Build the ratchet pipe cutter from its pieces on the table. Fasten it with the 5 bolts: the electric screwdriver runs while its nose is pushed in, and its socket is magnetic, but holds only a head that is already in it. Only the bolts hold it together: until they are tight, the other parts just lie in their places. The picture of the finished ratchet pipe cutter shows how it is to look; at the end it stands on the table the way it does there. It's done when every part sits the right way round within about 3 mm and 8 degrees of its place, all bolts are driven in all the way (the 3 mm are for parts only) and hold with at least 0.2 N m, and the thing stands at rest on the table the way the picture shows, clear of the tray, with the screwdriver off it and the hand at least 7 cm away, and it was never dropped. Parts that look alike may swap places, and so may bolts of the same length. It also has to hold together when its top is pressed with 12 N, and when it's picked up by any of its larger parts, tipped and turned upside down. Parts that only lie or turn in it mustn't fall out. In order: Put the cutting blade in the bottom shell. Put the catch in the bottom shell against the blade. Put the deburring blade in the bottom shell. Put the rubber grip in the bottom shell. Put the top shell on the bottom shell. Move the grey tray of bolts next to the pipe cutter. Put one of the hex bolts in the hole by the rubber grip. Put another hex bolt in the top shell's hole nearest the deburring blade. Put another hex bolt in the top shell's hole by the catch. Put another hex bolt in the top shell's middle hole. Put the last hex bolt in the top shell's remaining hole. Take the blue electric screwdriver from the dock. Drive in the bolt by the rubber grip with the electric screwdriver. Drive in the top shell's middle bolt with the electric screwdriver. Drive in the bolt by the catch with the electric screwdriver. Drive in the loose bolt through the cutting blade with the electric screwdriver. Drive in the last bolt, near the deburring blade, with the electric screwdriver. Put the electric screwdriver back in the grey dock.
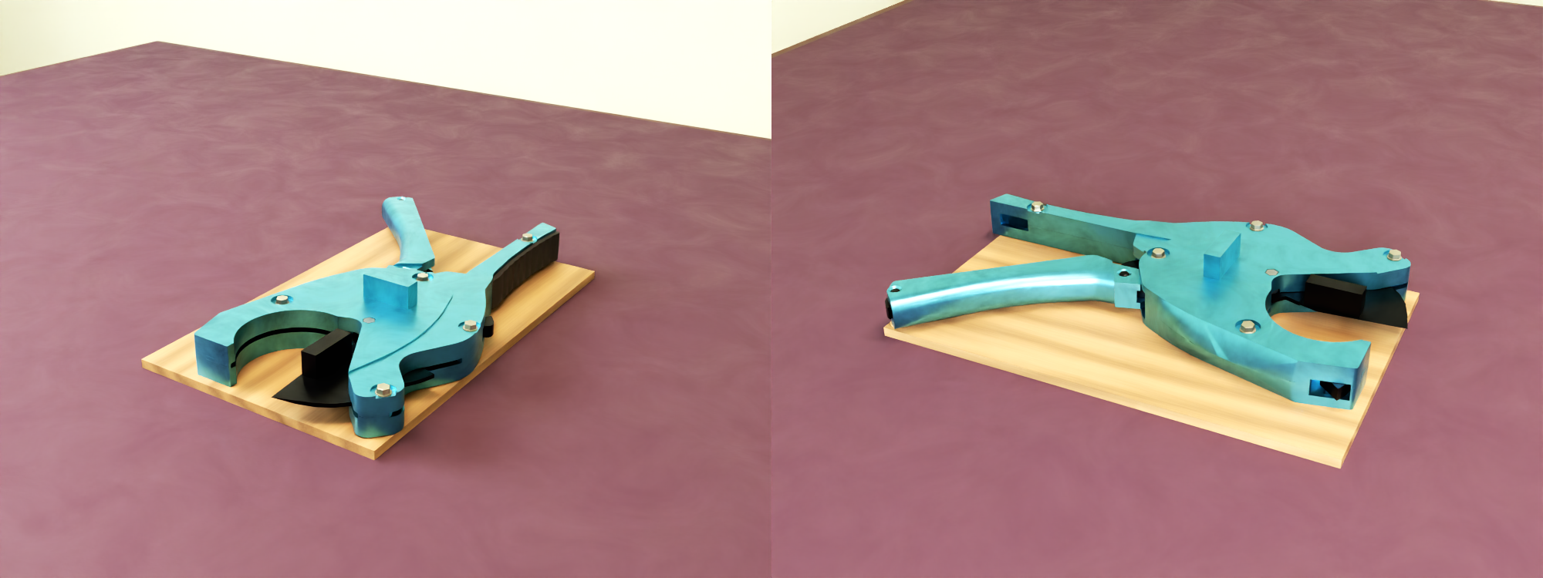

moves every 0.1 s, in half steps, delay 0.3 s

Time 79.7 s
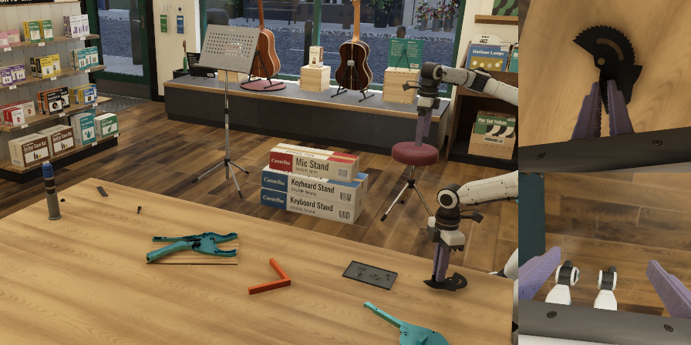C522 R659653711500600500546500589128e721602751 L636713565501600500522500403010e687610524

L475494492500432500500
L473494492500432500500
L475494494500432500500
L475494494500432500500
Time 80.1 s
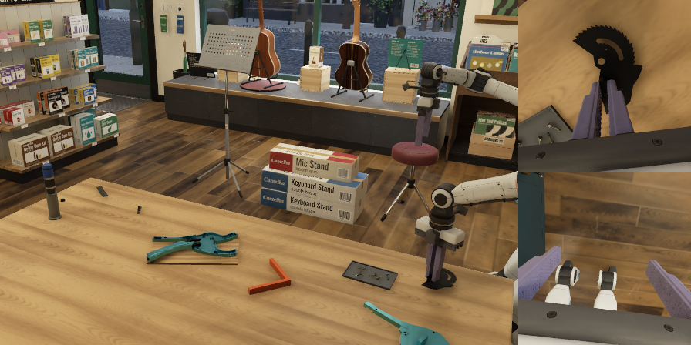C522 R659653711500600500546500589128e721602751 L630712564501600500568500426010e686612525

L475494494499434502500
L475492494499434502500
L475494494500432500500
L475496494500432500500
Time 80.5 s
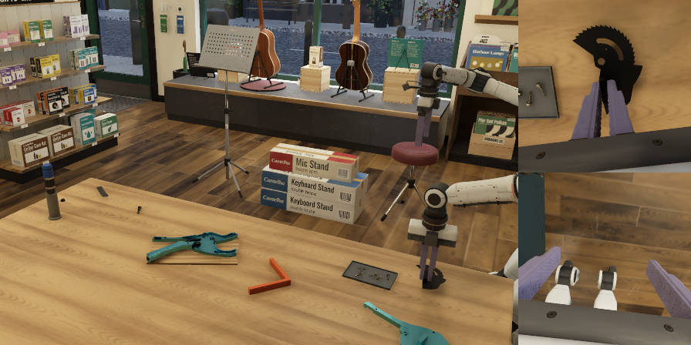C522 R659653711500600500546500589128e721602751 L625711562501600500595500469010e684616525

L475494494500432500500
L475494492499432502500
L475494494499432502500
L477494495500432500500
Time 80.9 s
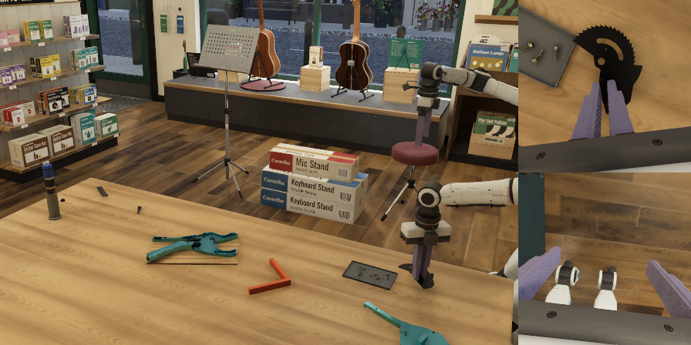C522 R659653711500600500546500589128e721602751 L619710561500600500598500520010e682621526

L477494495500432500500
L473494493500432500500
L473496493500432500500
L474496496499432502500
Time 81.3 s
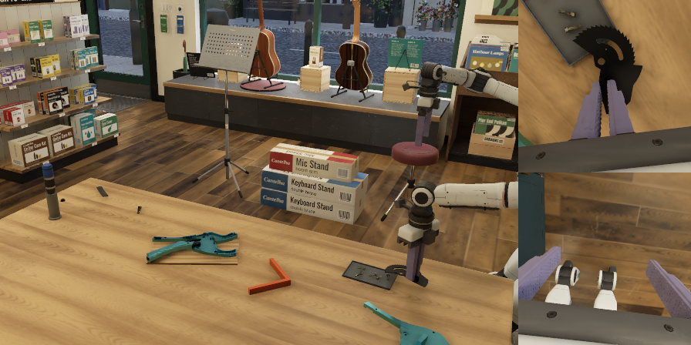C522 R659653711500600500546500589128e721602751 L614709559500600500575500566010e680625527

L476494497499436502500
L478492495500444500500
L482494496500456500500
L488498498499470502500
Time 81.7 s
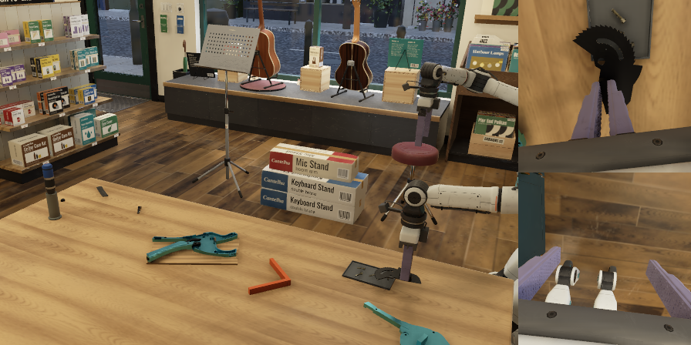C522 R659653711500600500546500589128e721602751 L608708558500600500533500594010e678631530

L494498498499484502500
hold
hold
hold
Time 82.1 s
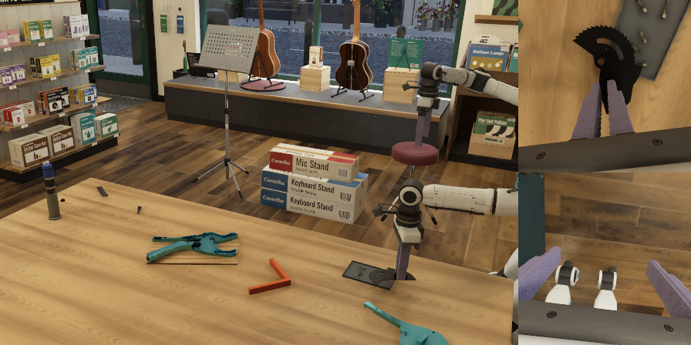C522 R659653711500600500546500589128e721602751 L605707558500600500504500600010e675634532

L500500500500500500500
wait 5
B502500500
B507500500
B515500500
B523500500
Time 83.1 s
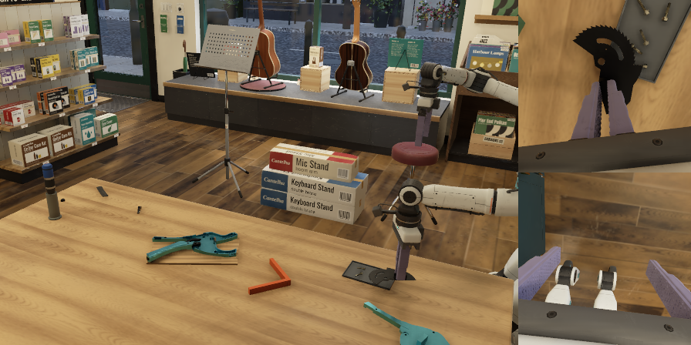C522 R659653711500600500546500589128e721602751 L605707558500600500503500600010e675634532

B530500501
L500500500 B537500501
R498500499 B543500501
B549500501
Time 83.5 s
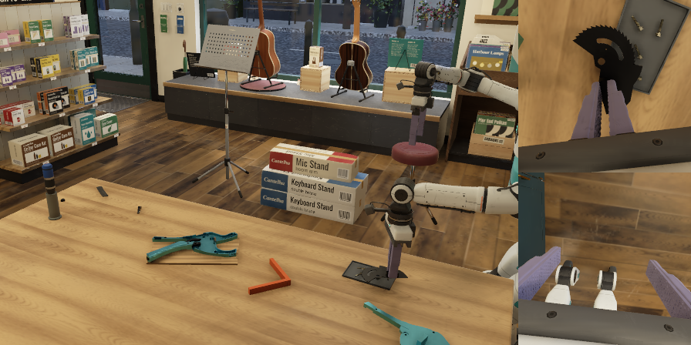C522 R653653714500600500546500589128e715602754 L598707561500600500503500600010e670634535

B554500501
B558500501
B562500501
B566500501
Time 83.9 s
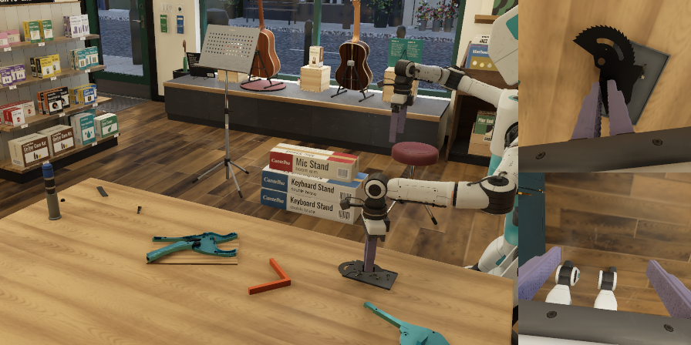C522 R635653722500600500546500589128e699602762 L581707569500600500503500600010e654634543

B569500501
B570500501
B571500501
L501498498 B572500501
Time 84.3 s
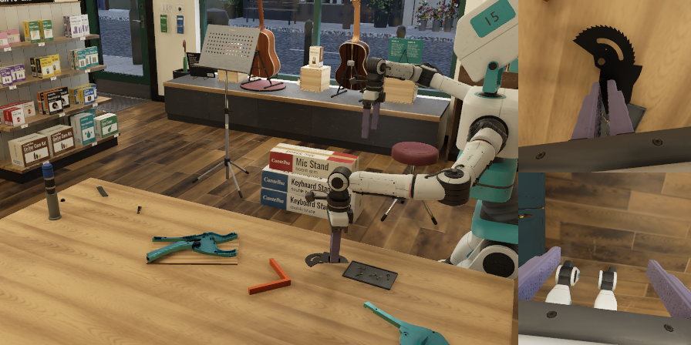C522 R610653735500600500546500589128e674602774 L557707581500600500503500600010e631634555

B571500501
B569500501
B567500501
B565500501
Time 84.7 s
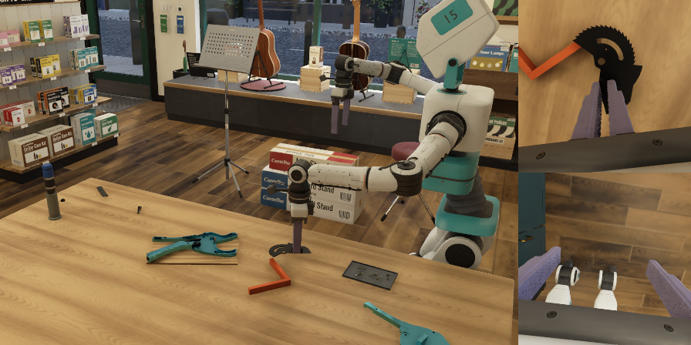C522 R582653748500600500545500589128e646602788 L529707595500600500502500600010e603634568

B561500501
B557500501
B552500501
B546500501
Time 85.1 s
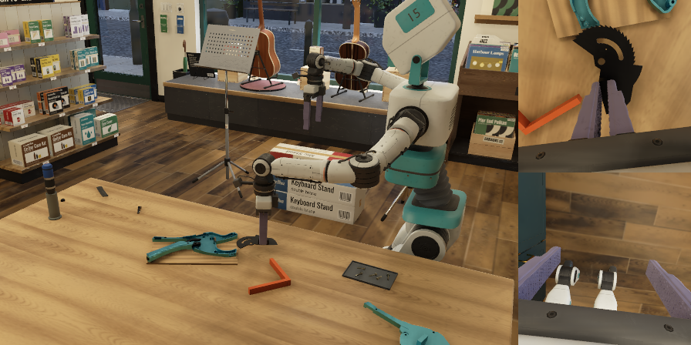C522 R555653761500600500545500589128e619602801 L503707607500600500502500600010e577634581

B540500501
B533500501
R502500501 L499498502 B526500500
B519500500
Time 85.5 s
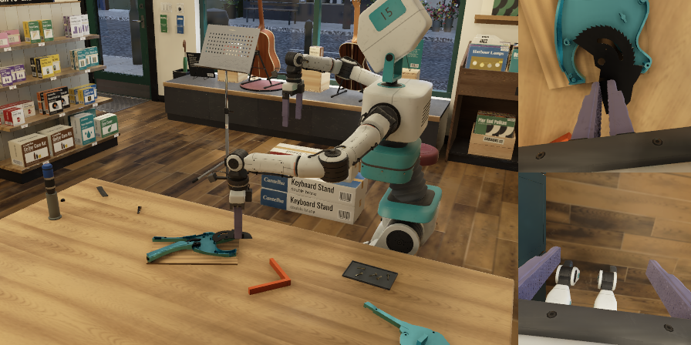C522 R536653771500600500545500589128e598602811 L484707617500600500502500600010e557634591

B512500500
hold
R503498499
hold
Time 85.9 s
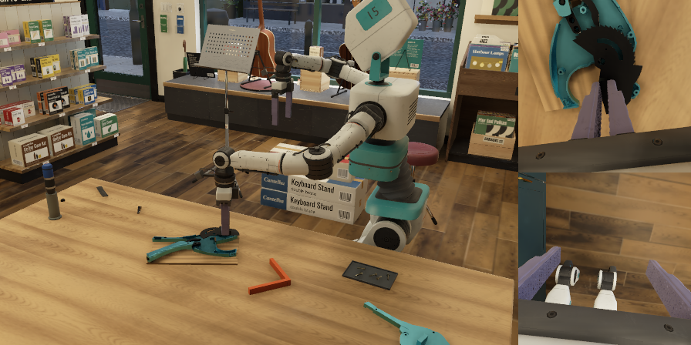C522 R526653775500600500545500589128e587602816 L474707621500600499502501600010e546634597

hold
hold
hold
hold
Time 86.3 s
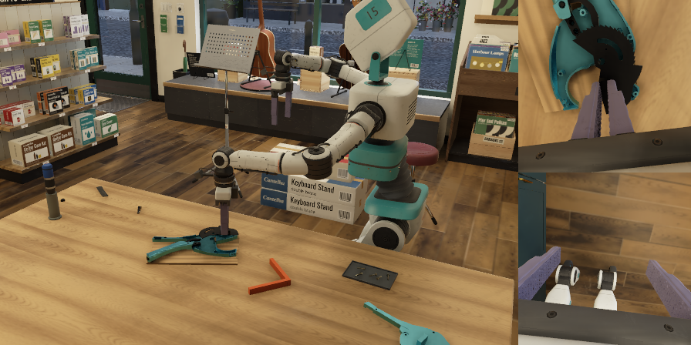C522 R526653775500600500545500589128e586602817 L474707621500600500502500600010e545634597

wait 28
L503500499
L504502495499500502500
L505504491
L506504489501502504500
L505502491
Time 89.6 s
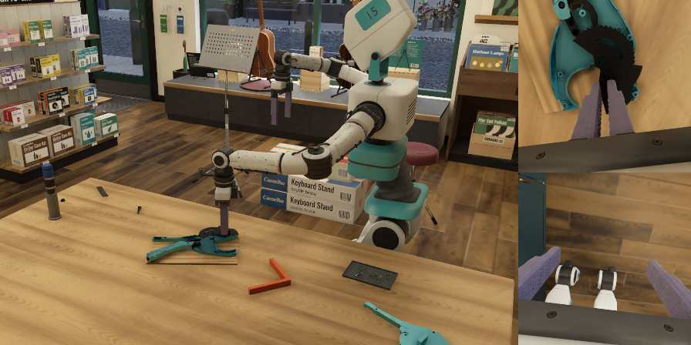C522 R526653775500600500545500589128e586602817 L474707621500600500502500600010e545634597

L504500495
L501500498
hold
hold
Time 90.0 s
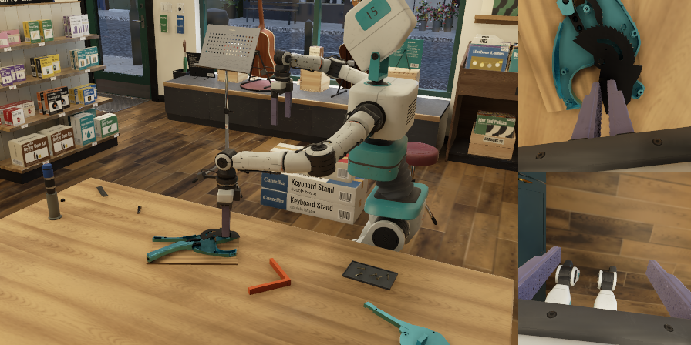C522 R526653775500600500545500589128e586602817 L475708619497600500502500600010e547631595

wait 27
L502500501
hold
hold
L500498500
hold
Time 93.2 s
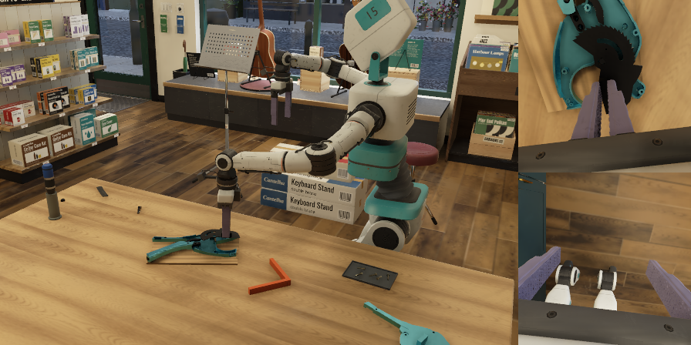C522 R526653775500600500545500589128e586602817 L475708619497600500502500600010e547631595

hold
hold
hold
hold
hold
L500500500
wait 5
R500502500 L500500500
R500508500 L500506500
R500514500 L500512500e500514500
R500516500 L500516500
R500514500e500518500 L500514500e500518500
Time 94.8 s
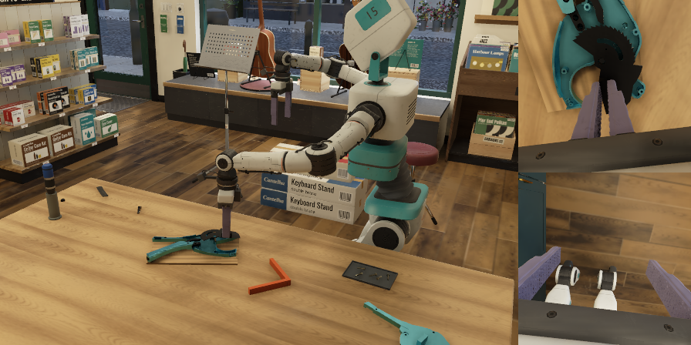C522 R526653775500600500545500589128e586602817 L475709619497600500502500600010e547631595

R500512500 L500510500
R502510501 L500510500
hold
R498500499 L500500500500500500500
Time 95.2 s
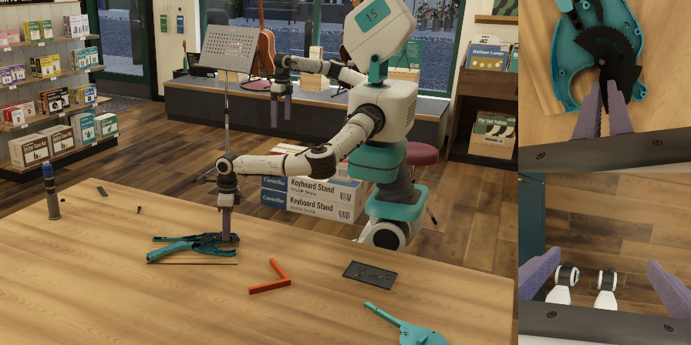C522 R526656775500600500545500589128e586605817 L475712619497600500502500600010e547634595

hold
hold
hold
hold
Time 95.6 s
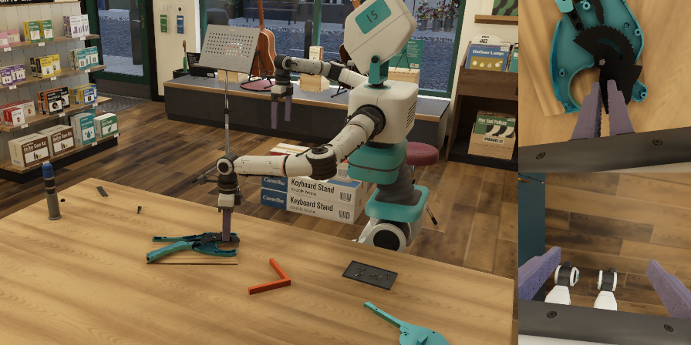C522 R526657775500600500545500589128e586606817 L475712619496600500502500600010e548634595

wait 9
L500502500
hold
L500504500
hold
hold
hold
hold
L498504499
hold
hold
L498504499
hold
hold
hold
hold
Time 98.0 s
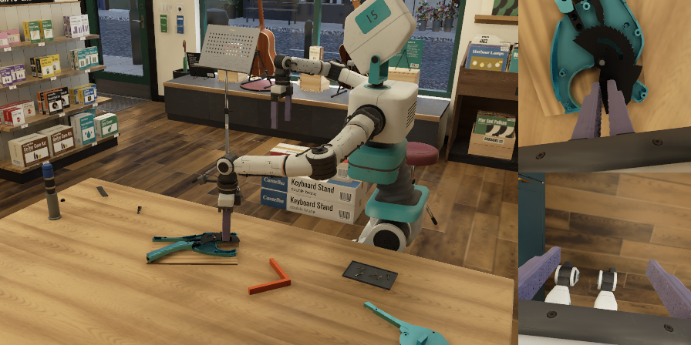C522 R526657775500600500545500589128e586606817 L475712619496600500502500600010e548634595

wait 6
L500504500
L502504501
hold
hold
hold
L500504500
hold
hold
L498504499
hold
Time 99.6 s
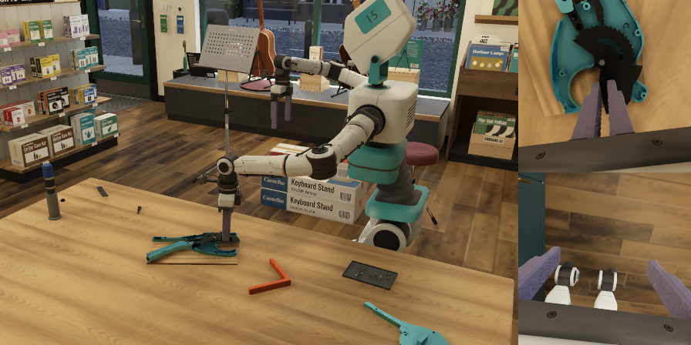C522 R526657775500600500545500589128e586606817 L475712619496600500502500600010e548633594

L496504499
hold
L498504499
hold
L499504497
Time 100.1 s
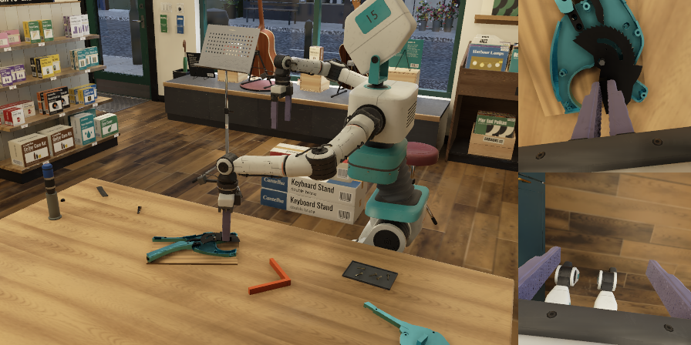C522 R526657775500600500545500589128e586606817 L475712619497600500502500600010e548634595

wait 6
L501504498
L503502499500500500500
hold
hold
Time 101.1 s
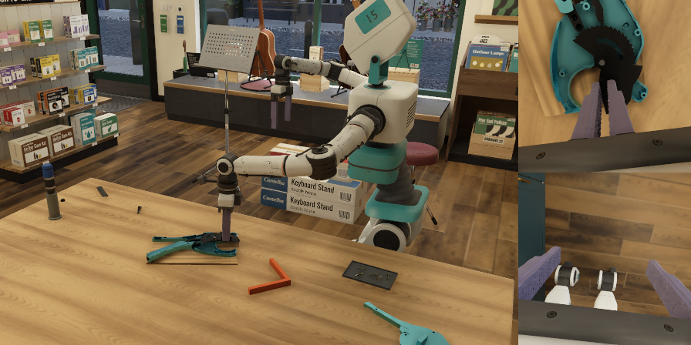C522 R526657775500600500545500589128e586606817 L475712619496600500503500600010e548634595

L500502500
hold
L500504500
L498504499
hold
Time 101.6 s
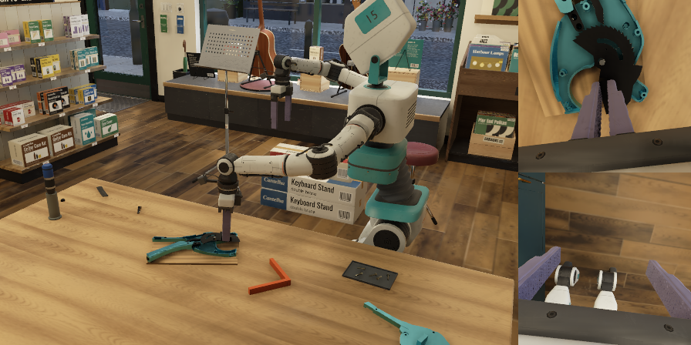C522 R526657775500600500545500589128e586606817 L475712619496600500503500600010e548633594

L496502499
hold
hold
L500502500
hold
